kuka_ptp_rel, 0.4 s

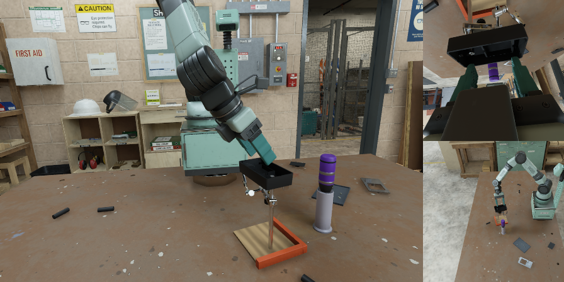R joints 23 38 27 108 24 49 57, 431 73 236, -16 56 -81, -96 -27 0, 60. Camera 917 -73 391, -97 7 -24, 8 100 -4

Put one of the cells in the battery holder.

PTP_REL {A1 -4.01, A2 6.82, A3 -1.18, A4 -17.73, A5 -1.40, A6 11.51, A7 4.33}
GRIP(61.4)
